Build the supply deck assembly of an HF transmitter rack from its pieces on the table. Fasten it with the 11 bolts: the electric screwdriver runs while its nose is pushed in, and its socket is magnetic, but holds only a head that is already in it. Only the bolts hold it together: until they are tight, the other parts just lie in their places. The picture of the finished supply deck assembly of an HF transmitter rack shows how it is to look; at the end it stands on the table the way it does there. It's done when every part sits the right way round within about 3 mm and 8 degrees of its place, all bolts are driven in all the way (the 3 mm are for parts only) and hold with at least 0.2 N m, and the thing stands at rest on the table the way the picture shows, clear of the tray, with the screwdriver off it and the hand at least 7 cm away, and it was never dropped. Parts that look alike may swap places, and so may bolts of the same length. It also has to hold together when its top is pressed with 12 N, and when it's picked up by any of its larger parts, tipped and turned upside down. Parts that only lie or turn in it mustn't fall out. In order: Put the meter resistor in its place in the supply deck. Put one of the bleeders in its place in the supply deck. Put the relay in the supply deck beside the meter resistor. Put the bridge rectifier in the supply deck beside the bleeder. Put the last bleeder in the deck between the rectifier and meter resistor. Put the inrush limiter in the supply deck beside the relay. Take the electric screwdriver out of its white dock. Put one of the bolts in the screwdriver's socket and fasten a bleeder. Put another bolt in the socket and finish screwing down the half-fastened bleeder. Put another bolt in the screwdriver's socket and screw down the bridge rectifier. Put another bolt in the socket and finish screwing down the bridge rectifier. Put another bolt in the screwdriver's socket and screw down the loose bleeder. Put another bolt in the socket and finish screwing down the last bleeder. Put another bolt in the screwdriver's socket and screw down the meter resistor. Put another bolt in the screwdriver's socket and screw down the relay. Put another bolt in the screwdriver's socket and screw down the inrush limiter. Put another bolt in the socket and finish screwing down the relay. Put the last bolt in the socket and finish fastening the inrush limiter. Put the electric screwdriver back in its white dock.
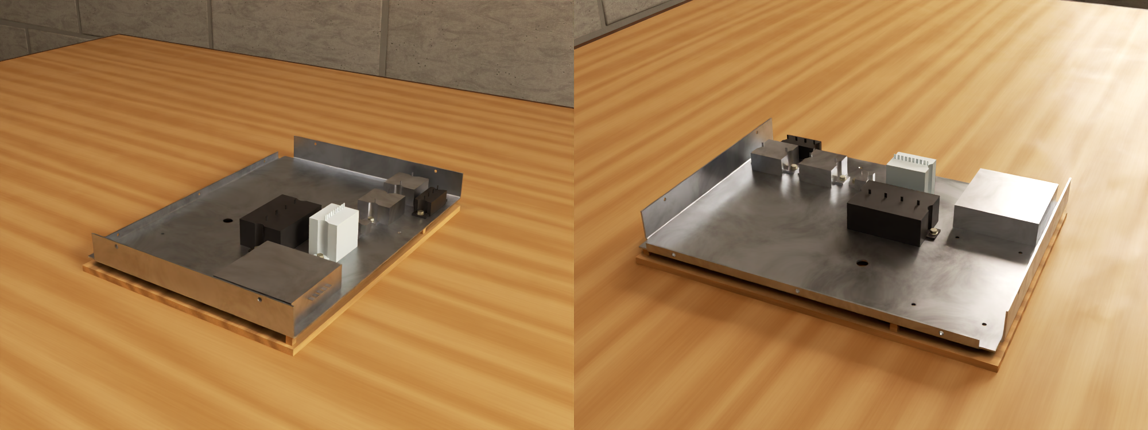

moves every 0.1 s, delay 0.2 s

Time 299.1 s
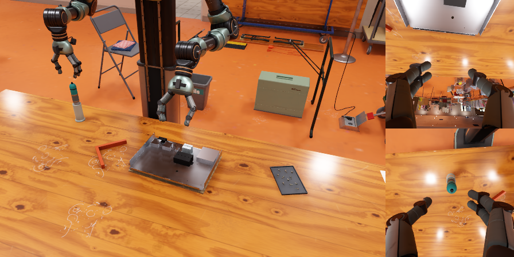C535 R364646564500600500595500467069t500456645i512542647m488542646e370593643 L485646470482582446595499467071t500545646i512457647m488457647e534599572

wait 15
R501504501
R502513502499500500500
R503525502498500500500
R502536501
R501541501
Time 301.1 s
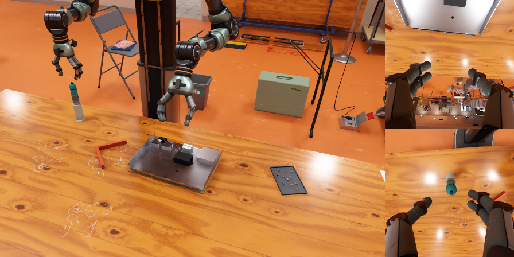C535 R364650564500600499595500467069t500456645i512542647m488542646e372593643 L485646470482582446595499467071t500545646i512457647m488457647e534599572

R501542500
R500538499
R499528499
R500518501
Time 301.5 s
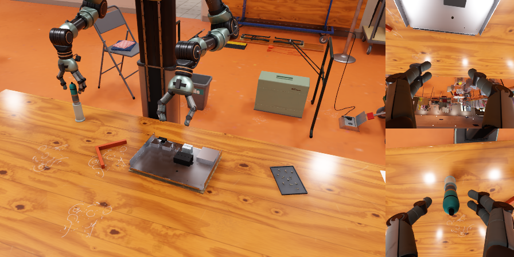C535 R365670564500600499595500468069t500456645i512542647m488542646e383596640 L485646470482582446595499467071t500545646i512457647m488457647e534599572

R500508501
hold
hold
hold
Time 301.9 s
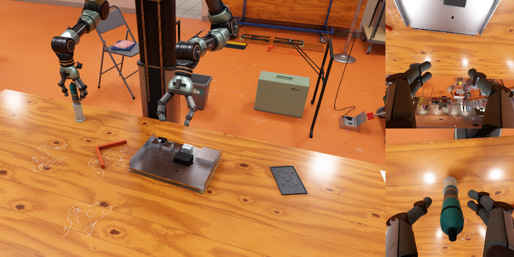C535 R365675564500600498595500468069t500456645i512542647m488542646e385597639 L485646470482582446595499467071t500545646i512457647m488457647e534599572

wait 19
R500500500
R500505500
R500510499501500500500
R500511499
R500509500
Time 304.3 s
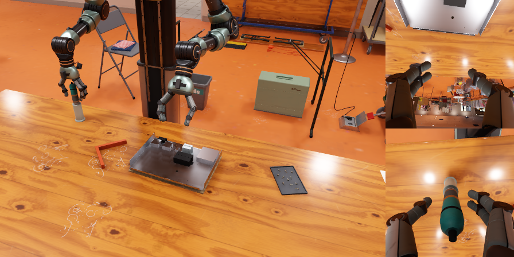C535 R365676564500600499595500468069t500456645i512542647m488542646e385598638 L485646470482582446595499467071t500545646i512457647m488457647e534599572

R500507501
R500505501
R500503500
hold
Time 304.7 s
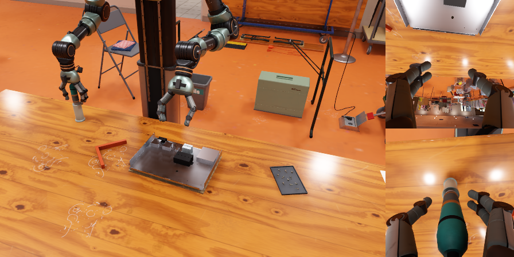C535 R365680564500600500595500467069t500456645i512542647m488542646e386598637 L485646470482582446595499467071t500545646i512457647m488457647e534599572

hold
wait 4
Rt500503500i500497500m500497500
Rt500511500i500489500m500489500
Rt500512500i500488500m500488500
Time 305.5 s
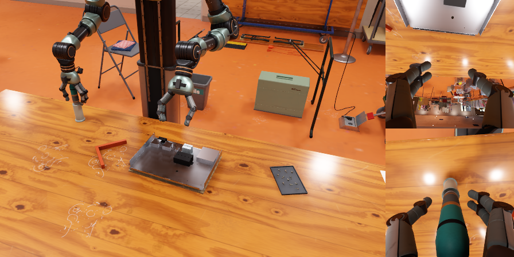C535 R365681563500600499595500467068t500457645i512542647m488542646e386598637 L485646470482582446595499467071t500545646i512457647m488457647e534599572

Rt500512500i500488500m500488500
Rt500512500i500488500m500488500
Rt500512500i500488500m500488500
Rt500512500i500488500m500488500
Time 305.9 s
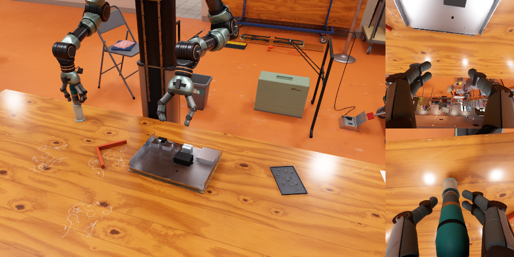C535 R365681563500600499595500467040t500471646i512528647m488528647e386598637 L485646470482582446595499467071t500545646i512457647m488457647e534599572

Rt500511500i500488500m500488500
Rt500505498i500496499m500497499
Rt500514493i500488495m500491496
Rt500524487i500481491m500484492
